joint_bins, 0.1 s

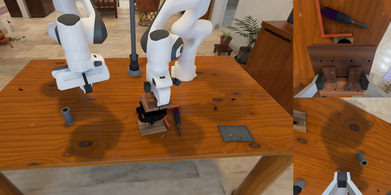R joints 3 -3 16 137 1 46 -4, 519 -201 238, -1 0 -100, 37 -93 0, 0. L joints -8 12 38 130 -12 41 -39, 523 93 185, 1 0 -100, 98 21 1, 65. Camera 1118 3 669, -78 6 -63, 7 100 1

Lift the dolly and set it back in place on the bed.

128 128 128 128 128 128 128 5 124 119 128 133 137 129 128 178
